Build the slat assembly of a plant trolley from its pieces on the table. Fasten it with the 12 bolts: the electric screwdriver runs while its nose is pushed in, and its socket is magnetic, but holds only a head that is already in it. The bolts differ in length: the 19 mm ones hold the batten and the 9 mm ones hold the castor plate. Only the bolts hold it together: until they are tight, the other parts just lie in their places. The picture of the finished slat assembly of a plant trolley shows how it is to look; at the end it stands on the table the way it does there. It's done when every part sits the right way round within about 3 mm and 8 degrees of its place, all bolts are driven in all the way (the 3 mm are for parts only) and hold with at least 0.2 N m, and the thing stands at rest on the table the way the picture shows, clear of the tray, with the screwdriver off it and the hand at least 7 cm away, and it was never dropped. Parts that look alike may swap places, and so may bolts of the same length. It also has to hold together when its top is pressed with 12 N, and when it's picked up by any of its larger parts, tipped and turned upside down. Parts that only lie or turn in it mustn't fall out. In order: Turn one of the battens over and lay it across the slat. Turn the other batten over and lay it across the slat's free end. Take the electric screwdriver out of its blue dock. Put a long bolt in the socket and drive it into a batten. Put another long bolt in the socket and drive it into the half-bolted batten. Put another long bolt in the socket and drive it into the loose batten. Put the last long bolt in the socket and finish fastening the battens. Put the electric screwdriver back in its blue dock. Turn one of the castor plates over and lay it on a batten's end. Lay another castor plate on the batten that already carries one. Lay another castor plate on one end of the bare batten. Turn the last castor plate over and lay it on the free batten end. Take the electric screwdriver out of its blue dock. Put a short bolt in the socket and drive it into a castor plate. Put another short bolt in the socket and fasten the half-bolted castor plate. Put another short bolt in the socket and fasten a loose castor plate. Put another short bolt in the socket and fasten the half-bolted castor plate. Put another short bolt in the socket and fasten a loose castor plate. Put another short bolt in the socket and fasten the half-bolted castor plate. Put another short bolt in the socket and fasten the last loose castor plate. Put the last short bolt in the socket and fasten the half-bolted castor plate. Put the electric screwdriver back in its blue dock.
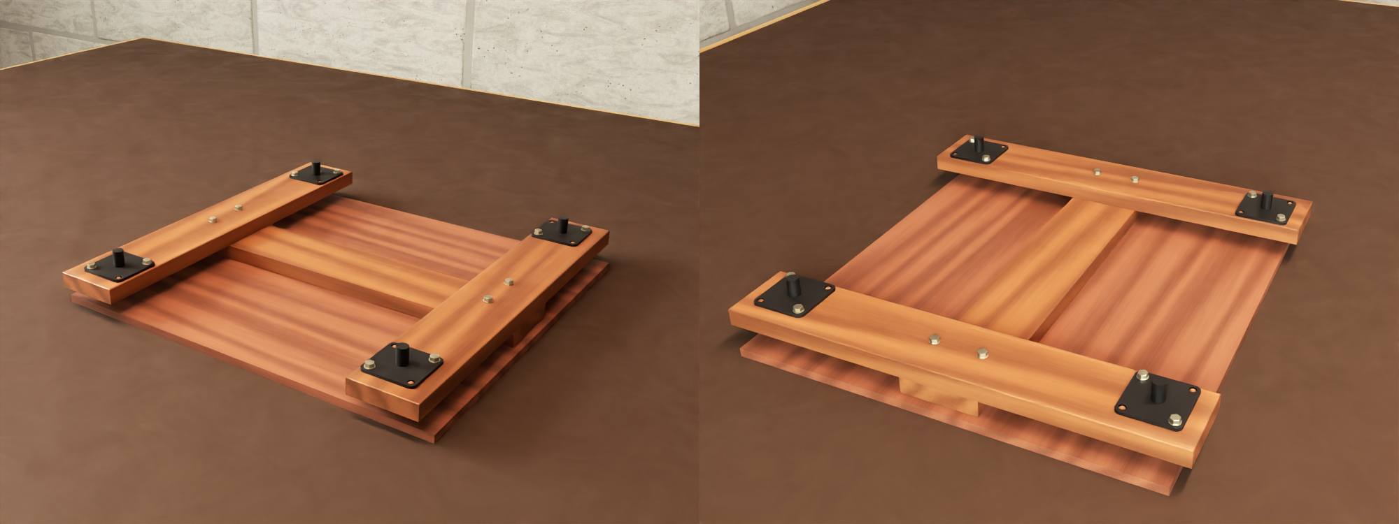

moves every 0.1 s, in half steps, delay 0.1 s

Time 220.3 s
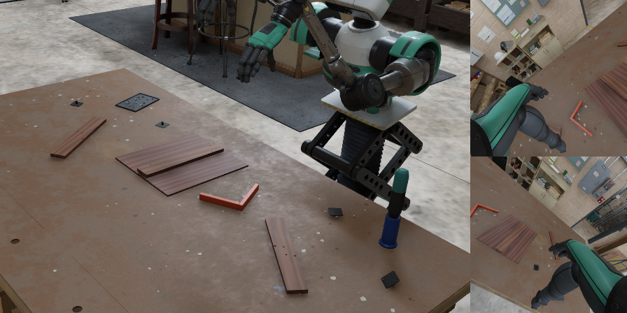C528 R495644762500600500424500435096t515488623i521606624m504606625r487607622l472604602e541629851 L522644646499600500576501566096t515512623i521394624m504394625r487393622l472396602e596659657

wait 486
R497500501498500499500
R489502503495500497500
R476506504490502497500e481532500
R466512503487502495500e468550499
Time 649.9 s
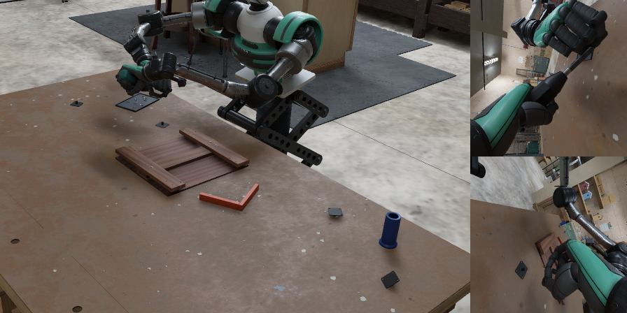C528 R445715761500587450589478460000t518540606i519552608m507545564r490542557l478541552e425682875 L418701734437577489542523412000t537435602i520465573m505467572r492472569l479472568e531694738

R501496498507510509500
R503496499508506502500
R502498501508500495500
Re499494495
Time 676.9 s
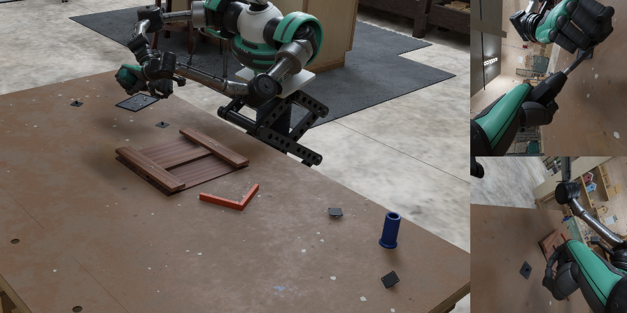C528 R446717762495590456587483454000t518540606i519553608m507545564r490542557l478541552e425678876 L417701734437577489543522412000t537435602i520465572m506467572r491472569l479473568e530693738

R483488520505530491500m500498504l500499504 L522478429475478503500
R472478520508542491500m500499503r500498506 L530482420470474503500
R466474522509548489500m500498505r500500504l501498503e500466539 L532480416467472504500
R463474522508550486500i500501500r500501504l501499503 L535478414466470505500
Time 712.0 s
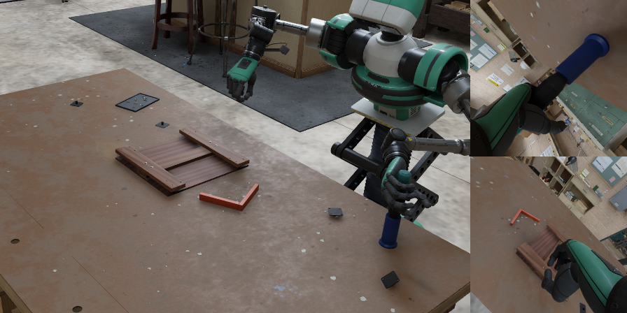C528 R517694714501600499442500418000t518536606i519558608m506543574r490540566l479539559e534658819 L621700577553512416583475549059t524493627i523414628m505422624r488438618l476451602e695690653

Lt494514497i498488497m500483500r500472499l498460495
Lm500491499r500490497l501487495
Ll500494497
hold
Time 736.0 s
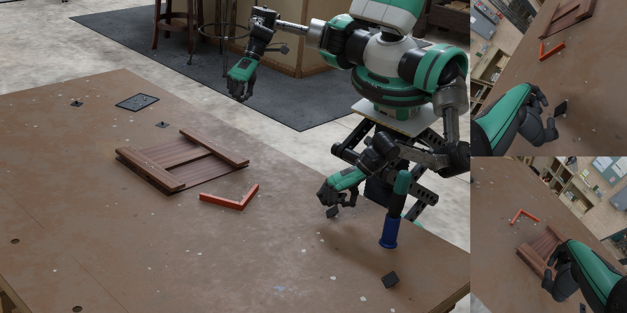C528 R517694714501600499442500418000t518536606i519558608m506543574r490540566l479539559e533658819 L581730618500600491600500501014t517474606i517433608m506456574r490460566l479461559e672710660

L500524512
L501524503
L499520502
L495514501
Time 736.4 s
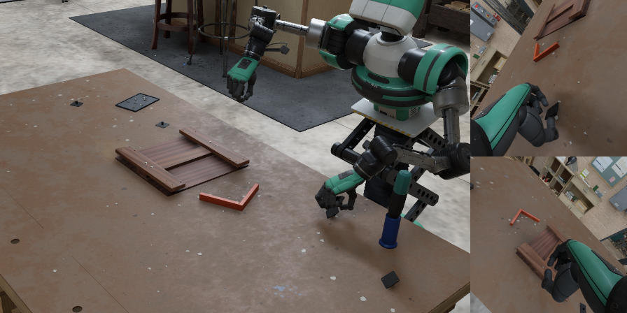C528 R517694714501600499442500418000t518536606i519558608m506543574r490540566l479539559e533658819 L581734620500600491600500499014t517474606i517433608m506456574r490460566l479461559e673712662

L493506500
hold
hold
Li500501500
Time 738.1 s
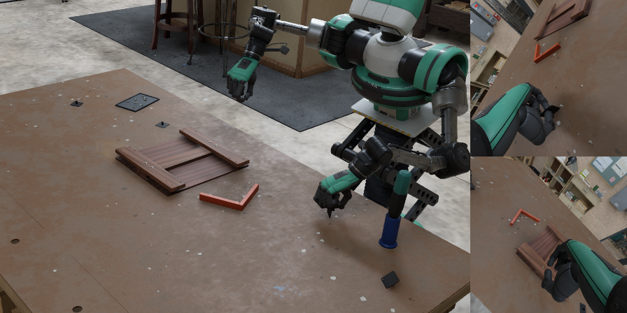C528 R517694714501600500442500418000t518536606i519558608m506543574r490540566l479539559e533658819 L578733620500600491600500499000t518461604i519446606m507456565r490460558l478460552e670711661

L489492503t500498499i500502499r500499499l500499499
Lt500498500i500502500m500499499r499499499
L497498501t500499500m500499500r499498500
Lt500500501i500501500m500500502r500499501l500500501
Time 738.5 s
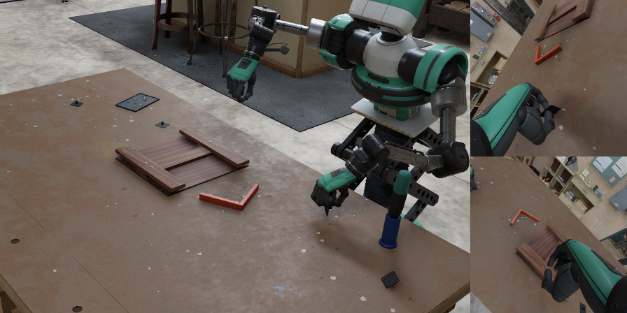C528 R517694714501600499442500418000t518536606i519558608m506543574r490540566l479539559e533658819 L576732620500600491600500499000t518460604i519446606m507455563r490459556l478459551e668711661

Lt500497499i500503498r500500502l501501502
Lt501494497i501506497r500500501
L499500502t501493496i502507496m500500499r500499499l501500500
Lt501492496i502508496l500499499
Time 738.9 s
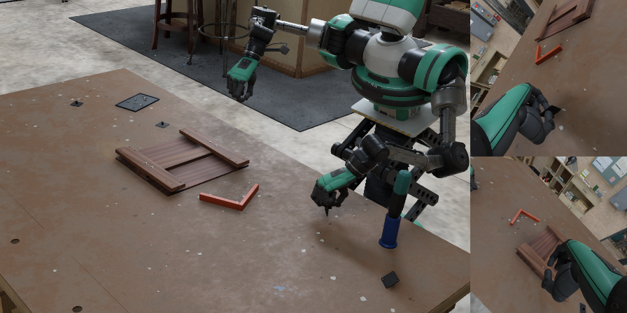C528 R517694714501600499442500418000t518536606i519558608m506543574r490540566l479539559e533658819 L576732620500600491600500499000t518460605i519446607m507456565r490458558l479459553e668711661

Lr500499498
Ll500499499
Li499508495
Lm500499499
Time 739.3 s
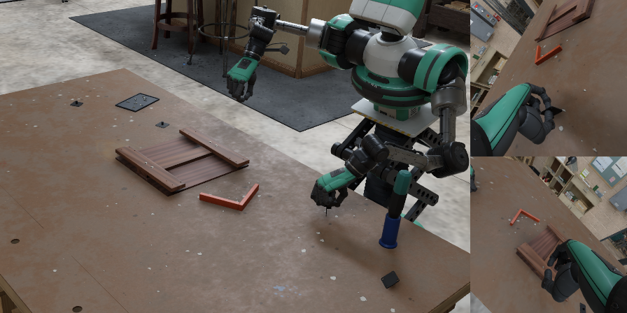C528 R517694714501600499442500418000t518536606i519558608m506543574r490540566l479539559e533658819 L576732621500600491600500499000t518459605i522447607m507455563r490457556l478458551e668711661

L498500499499500490500t501492496
L496500500500500472500
L490498501499500462500
L488498500499500460500t502492496
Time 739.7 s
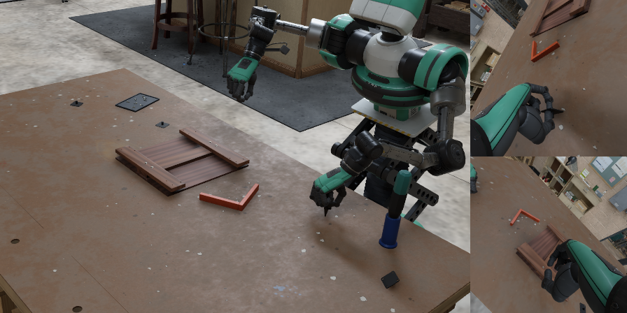C528 R517694714501600500442500418000t518536606i519558608m506543574r490540566l479539559e533658819 L575733621512599491599488499000t518459605i525448607m507454563r490457556l478458551e664708660

L490500501498500464500
L493498500499500471500
L496500500499500483500t501496498i497503498
L497498501500500493500t500501500i500501500
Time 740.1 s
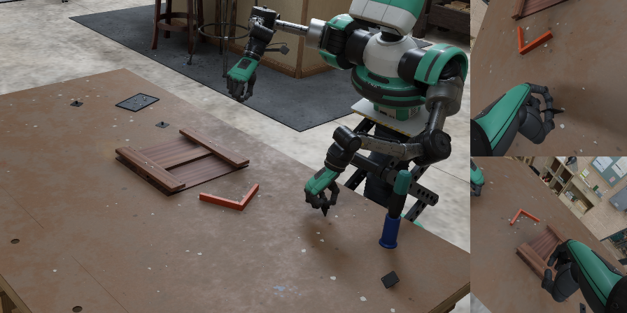C528 R517694714501600500442500418000t518536606i519558608m506543574r490540566l479539559e533658819 L574733620535593491594465499000t518459605i525448607m507454563r490457556l478458551e652700659

Li501499500
Lt500502500i501498500
Lt500502500i501497500
Lt500504500i501496500m500500501r500500501l500500501
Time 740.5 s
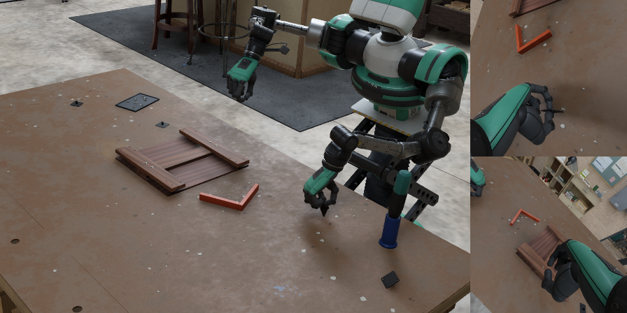C528 R517694714501600500442500418000t518536606i519558608m506543574r490540566l479539559e533658819 L574733621537593491593463499000t517461606i525446607m507454563r490457556l478458551e650699659

Lt500509501i499491500m500501505r500502503l500502503
Lt500508502i496491501m500502507r500501503l501503504
Lt500506501i494494501m500502508r500502506l500501504
Lt500501500m500500506r500501504l500500502
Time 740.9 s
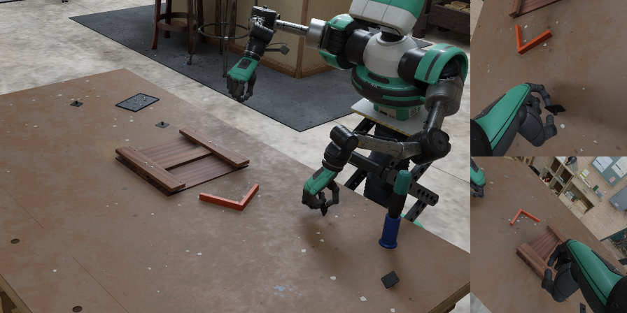C528 R517694714501600499442500418000t518536606i519558608m506543574r490540566l479539559e533658819 L574733621537593491593463499008t517469607i523437608m507456568r490458559l479460554e650699659

L500504500499500509500t500505500i496495500m500500504r500500504l500500502
L497512501500500523500t499509500i497491500r500500502l500500502
L495516501502500536500r500500502
L495516501502500539500m500500501r500500502l500500502
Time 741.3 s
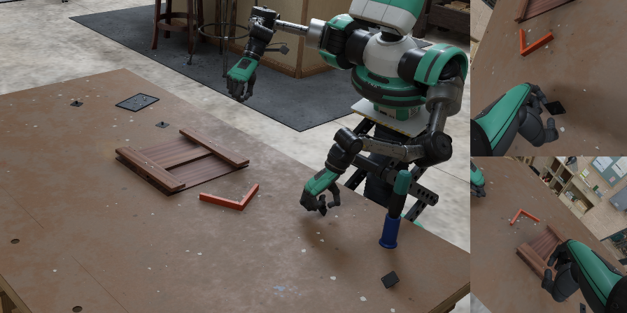C528 R517694714502600499442500418000t518536606i519558608m506543574r490540566l479539559e533658819 L573735621526596491596473499019t517476607i518429608m507457574r490459564l478460557e653702659

L493514500502500536500r500501502l501501502
L493512500499500532500
L491510499500500523500
L491506499
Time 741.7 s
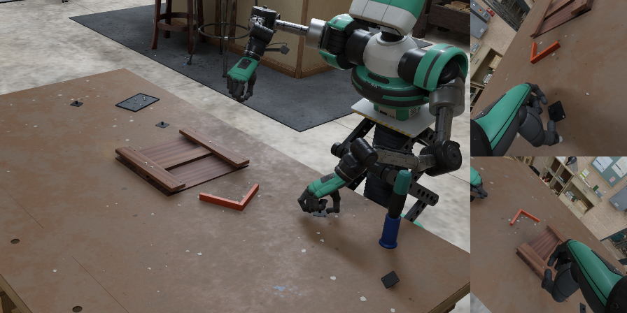C528 R517694714502600499442500418000t518536606i519558608m506543574r490540566l479539559e533658819 L571738621502600491600498499022t516479607i517427608m507457574r490460566l479461559e663710662

L492492498
L497472498t500499500i499501500
L501462491504500500500t500498499i500502499
L504464481514500499500t501495498i501505498m500500498r500499498l500500499
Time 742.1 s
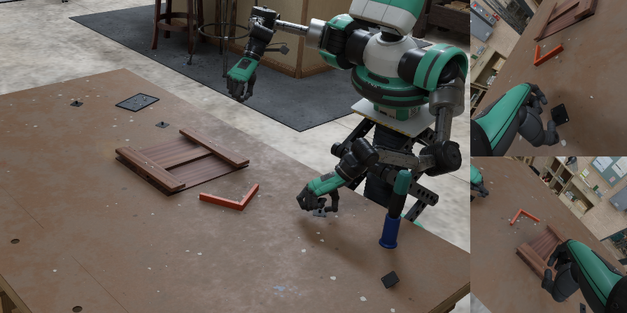C528 R517694714502600500442500418000t518536606i519558608m506543574r490540566l479539559e533658819 L569734620499600491600501499022t516479607i517427608m507457574r490460566l479461560e663710662

L506474466526500499500t501492498i501507497m500500497r500500497l500500497
L507482453535500500500t501491498i501508497m500500497r500500497l501500497
L506492455533500499500t500495499i500505499m500500497r500500497l501499497
L505496468524500498500t500495499i500504500m500500497r500500497l501499498
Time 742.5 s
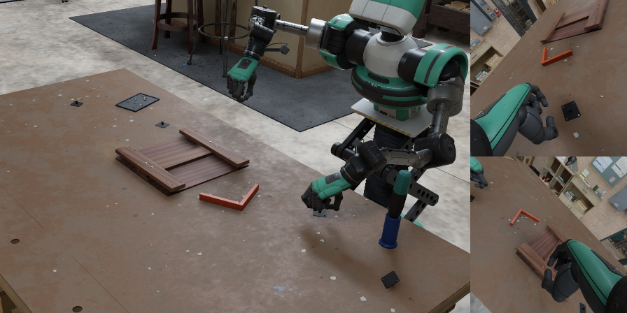C528 R517694714501600499442500418000t518536606i519558608m506543574r490540566l479539559e533658819 L571730613499599511600501499009t517470604i518436605m507457571r490460563l479461557e656703659

L503498483514500499500t500496499i500504500m500500497r500500497l500500498
Lt501495499i501505499m500500497r500500497l500500498
Lt501495499i501505499m500500497r500500497l500500498
Lt500506503i499496503m500500503r500500503l500501503
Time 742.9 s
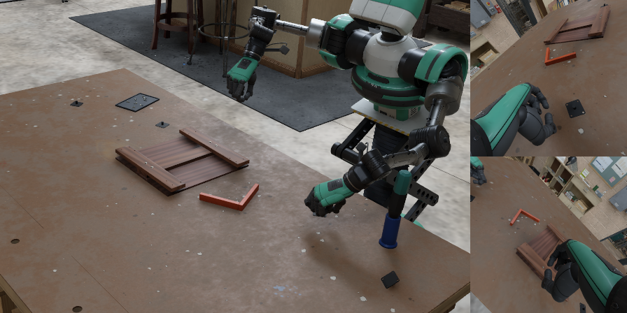C528 R517694714501600499442500418000t518536606i519558608m506543574r490540566l479539559e533658819 L571730610500598521600500499001t518464603i519441605m507456567r490460560l479460554e650696657

Lm500500506l500501503
Lm500500506
Lm500500504r500500502l500500502
Li500499500r500500502
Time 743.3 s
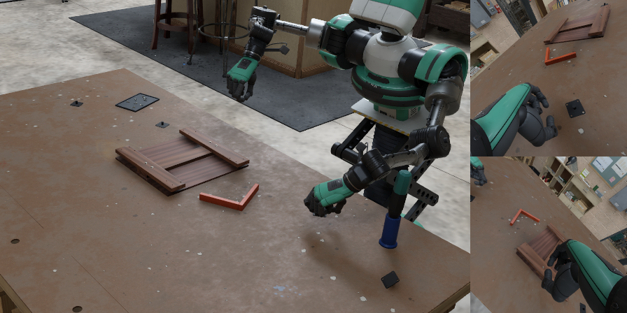C528 R517694714502600499442500418000t518536606i519558608m506543574r490540566l479539559e533658819 L571730610500598520600500499009t518471606i518436608m507457573r490460563l479461557e651696657

Lr500500502l500500502
Lr500500502l500500502
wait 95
L505484503500496500500
L512462507500492500500
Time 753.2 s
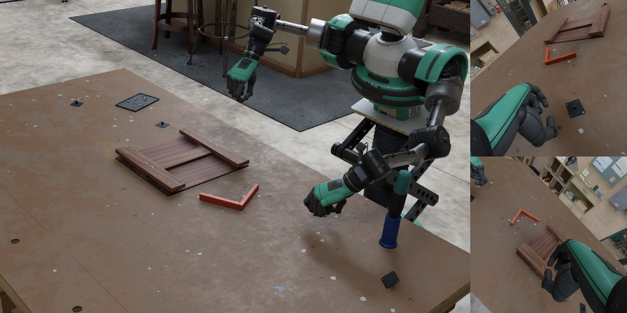C528 R517694714501600499442500418000t518536606i519558608m506543574r490540566l479539559e533658819 L571730610500598520600500499010t518471606i518435608m507457574r490460566l479461560e651696657

L520434514500488500500
L523412521500482500500
L525402524500480500500
L528400524502480501500
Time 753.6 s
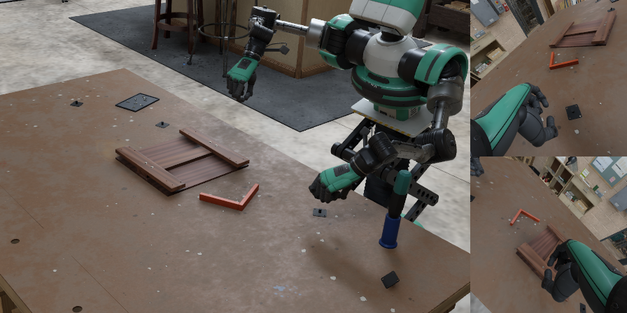C528 R517694714502600500442500418000t518536606i519558608m506543574r490540566l479539559e533658819 L574717613498598520600501508010t518471606i518435608m507457574r490460566l479461560e656698656

L532398521502478501500
L532398521501476498500
L528430519501470498500
L520482517502460501500
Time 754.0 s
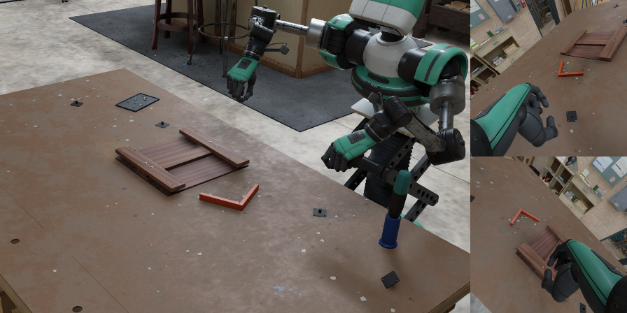C528 R517694714502600500442501418000t518536606i519558608m506543574r490540566l479539559e533658819 L580696618494598519597501524010t518471606i518435608m507457574r490460566l479461560e661696654

L508538510502460501500
L497578498501468498500
L490600494501476498500
L489608491500480500500
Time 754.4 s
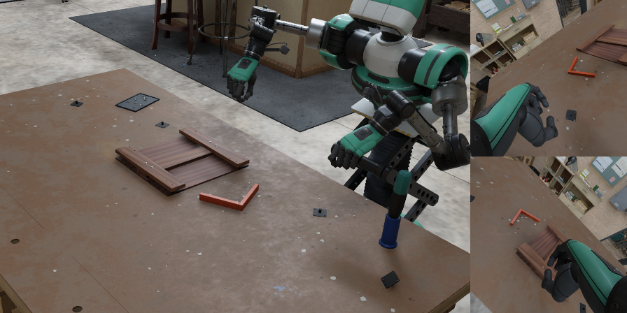C528 R517694714502600499442500418000t518536606i519558608m506543574r490540566l479539559e533658819 L583698620489598518588501547010t518471606i518435608m507457574r490460566l479461560e668703656

L490606489500480500500
L490604489500480500500
L490588489500484500500
L491564492500488500500
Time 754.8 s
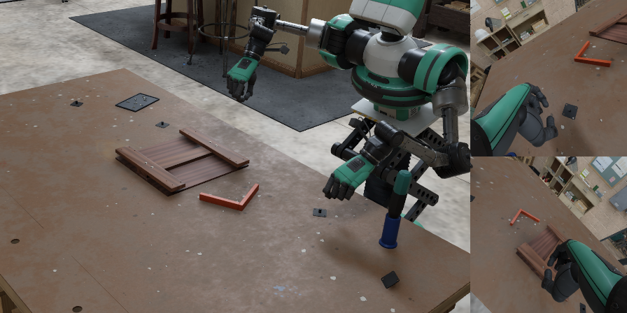C528 R517694714501600499442500418000t518536606i519558608m506543574r490540566l479539559e533658819 L580723617487598516579500561010t518471606i518435608m507457574r490460566l479461560e672712662

L493534496
L497514501
hold
hold
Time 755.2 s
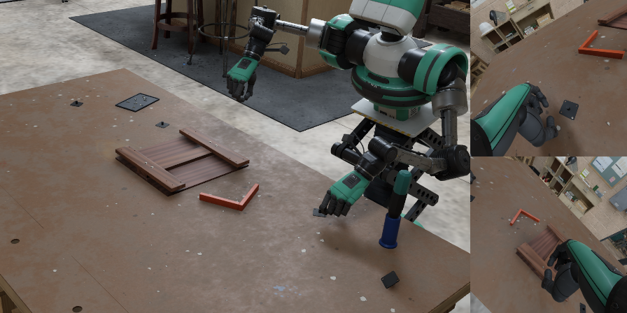C528 R517694714501600499442500418000t518536606i519558608m506543574r490540566l479539559e533658819 L578732616486598516576500565010t518471606i518435608m507457574r490460566l479461560e672715664

hold
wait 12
L498500503
L489502514
L477504526
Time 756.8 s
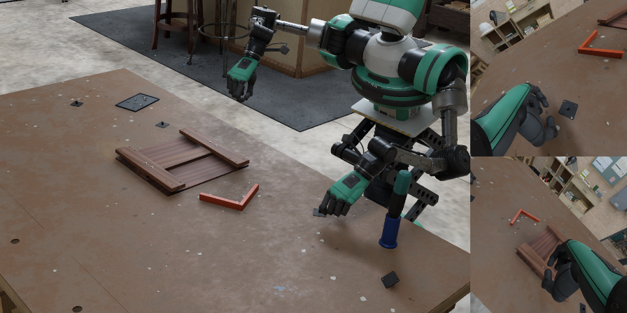C528 R517694714501600499442500418000t518536606i519558608m506543574r490540566l479539559e533658819 L578732616486598516576500565010t518471606i518435608m507457574r490460566l479461560e672715664

L470504534
L472504532t500499500i500501500
L481512524t500496499i500503499m500500499r500499499l500500499
L492516514t500494498i501506498m500500497r500500497l501500497e504504505
